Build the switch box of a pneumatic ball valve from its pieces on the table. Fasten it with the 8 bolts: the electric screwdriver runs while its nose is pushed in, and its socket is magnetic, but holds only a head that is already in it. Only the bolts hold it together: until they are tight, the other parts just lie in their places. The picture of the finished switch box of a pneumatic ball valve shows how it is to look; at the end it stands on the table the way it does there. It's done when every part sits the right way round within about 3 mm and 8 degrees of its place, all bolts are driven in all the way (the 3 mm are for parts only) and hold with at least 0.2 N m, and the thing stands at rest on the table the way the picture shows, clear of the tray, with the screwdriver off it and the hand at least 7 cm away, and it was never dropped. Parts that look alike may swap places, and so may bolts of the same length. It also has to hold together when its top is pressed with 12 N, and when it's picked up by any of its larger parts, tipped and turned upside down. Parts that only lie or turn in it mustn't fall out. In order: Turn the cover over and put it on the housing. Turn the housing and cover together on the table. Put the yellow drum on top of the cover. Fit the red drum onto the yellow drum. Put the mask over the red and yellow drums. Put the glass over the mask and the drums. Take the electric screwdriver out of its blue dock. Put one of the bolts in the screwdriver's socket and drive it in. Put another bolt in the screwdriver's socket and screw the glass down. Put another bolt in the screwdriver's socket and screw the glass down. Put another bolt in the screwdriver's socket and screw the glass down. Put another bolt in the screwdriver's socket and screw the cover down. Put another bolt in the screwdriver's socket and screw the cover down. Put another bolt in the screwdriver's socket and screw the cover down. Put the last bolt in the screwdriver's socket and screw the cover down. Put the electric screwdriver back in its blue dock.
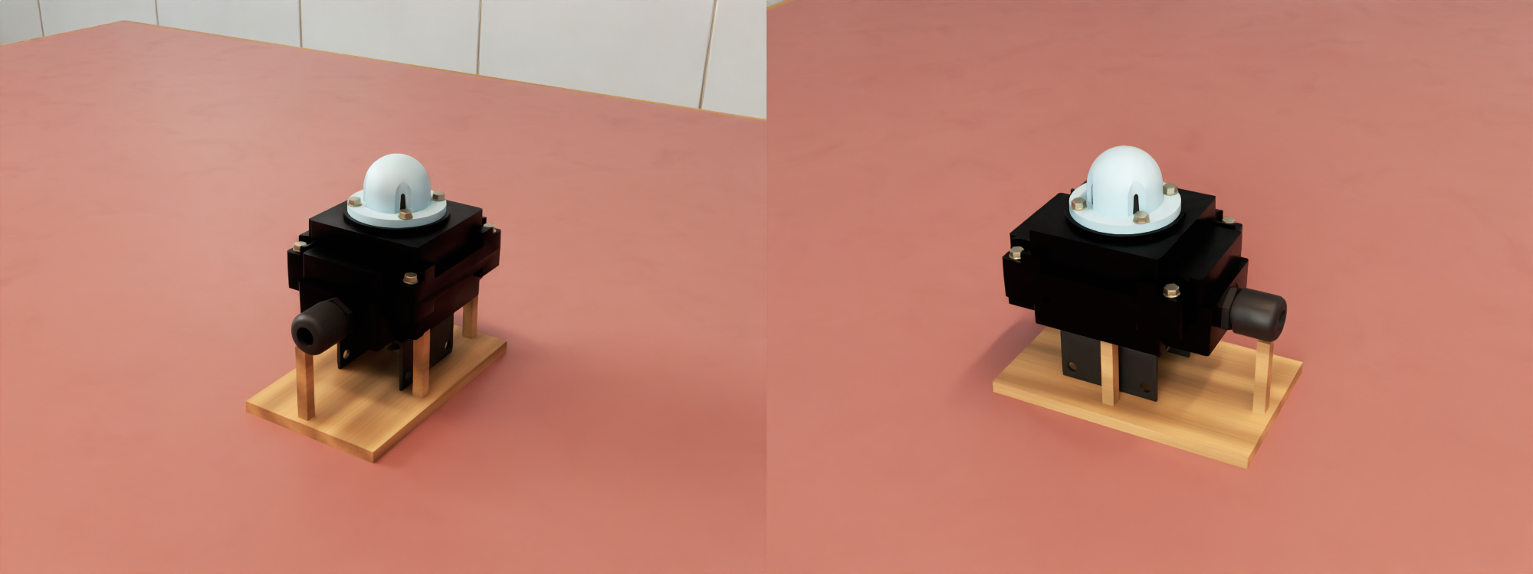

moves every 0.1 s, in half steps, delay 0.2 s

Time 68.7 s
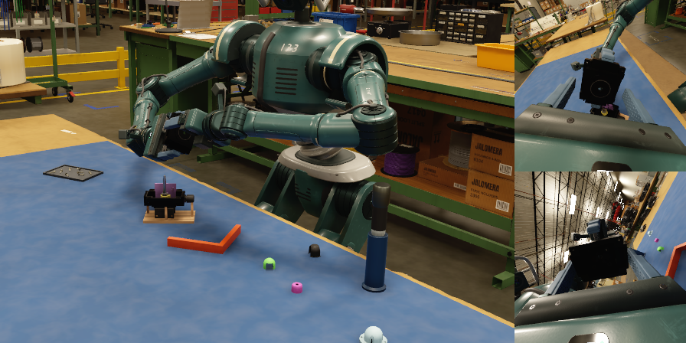C518 R459609642558469425478583449090e426607755 L459608640442531576578547541086e559587566

L495502507501498502460
L497502503501498502460
L501502502500500500460
R501500502 L500500500500500500490
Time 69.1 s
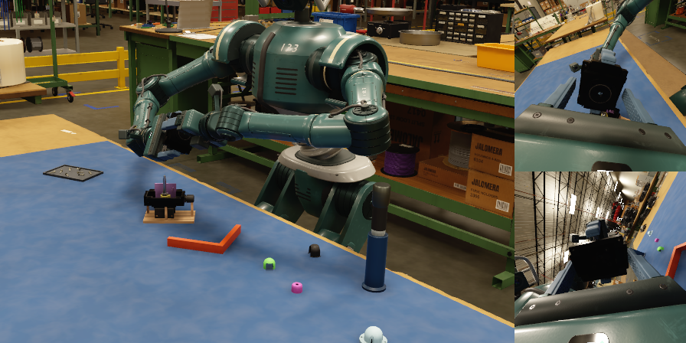C518 R459609642558469425478583449090e426607755 L457609643442530575578548541080e556587567

R501500502500500500514 L500500500500500500490
L500500500500500500490
R500500500
hold
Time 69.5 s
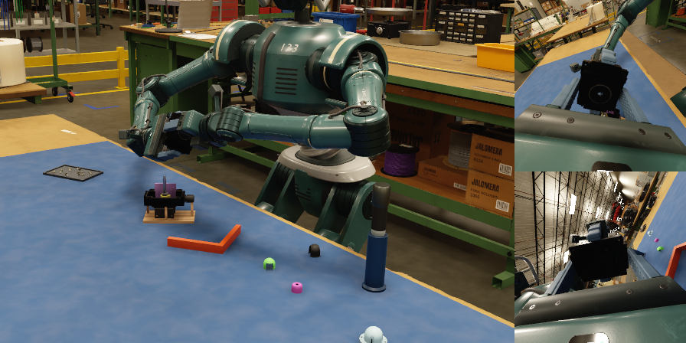C518 R459609642558469425478583449091e426607755 L457609643441530575578548541071e556588567

R498502501
R497504505
R491506515 L502498496
R481512528498498504500 L508496488502502496500
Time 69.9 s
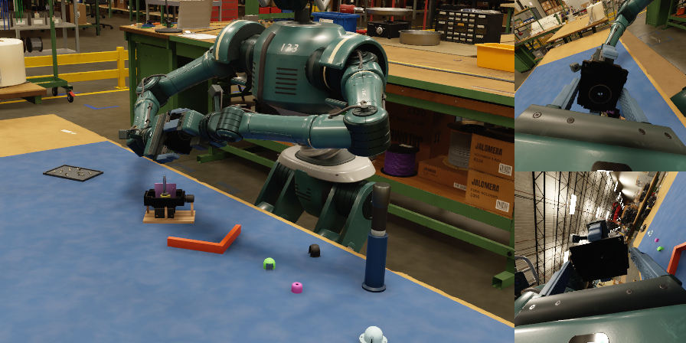C518 R459609642558469425478583448104e426607755 L457610643441530575578548541071e556588567

R474518541496492514500 L512496483504502486500e510484497
R467520552491482533500 L509502482508502468500
R465520562485472555500 L503508488510504448500
R461520567484462572500 L493520498509502431500
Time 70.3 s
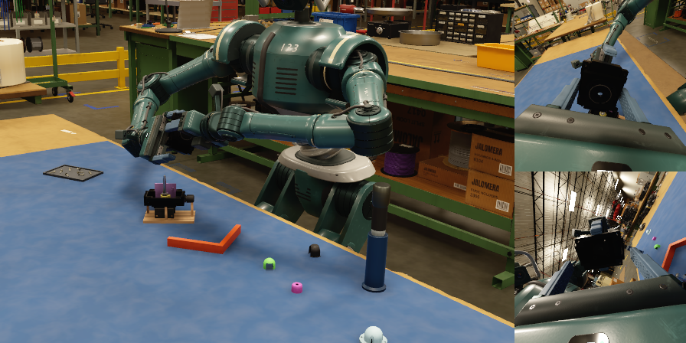C518 R456612647561470427476581447104e426605759 L459609641443532576580543541071e557586566

R458522569485458581500e474444490 L483528508504498422500
R453522569488456584500 L478536515495490417500
R449522571492456586500 L477540516485482417500e397416531
R447518571498460587500 L480540516473472424500
